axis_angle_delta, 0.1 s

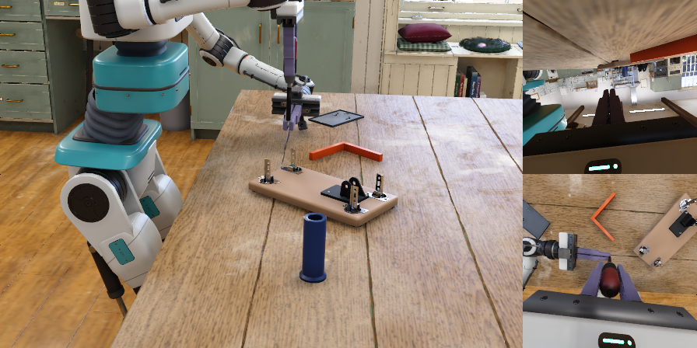R 393 61 230, 3 -1 -100, -8 -100 0, 33. L 391 71 85, -8 -99 -9, 100 -8 0, 3. Base. Camera 485 -1640 619, -9 93 -36, 100 10 1

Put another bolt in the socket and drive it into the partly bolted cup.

right position: 0.0 -0.1 -0.5; rotation: 0.59 -0.75 -0.31 0.2; gripper: 0.0
left position: 0.0 -0.1 0.3; rotation: -1.00 -0.08 -0.06 0.6; gripper: 0.5
base: 0.0 0.0 0.0
